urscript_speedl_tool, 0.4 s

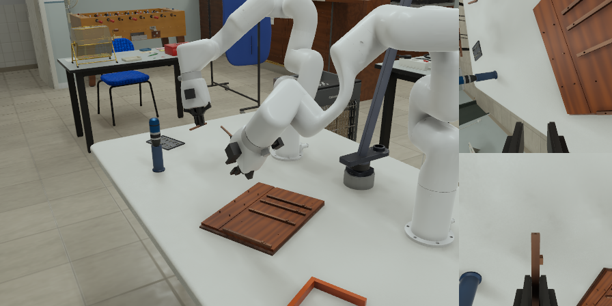R -128 523 1585, 14 96 -25, 94 -21 -27, 7. L 3 481 1073, -33 71 62, 35 70 -62, 24. Camera 688, -1 39 92, 100 3 0

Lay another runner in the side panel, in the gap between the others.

speedl(in_tool([-0.183, 0.085, 0.047, -0.17, -0.15, 0.36]), a=5) # right
rq_move(255) # right
speedl(in_tool([0.000, 0.000, 0.000, 0.01, 0.00, -0.01]), a=5) # left
rq_move(186) # left
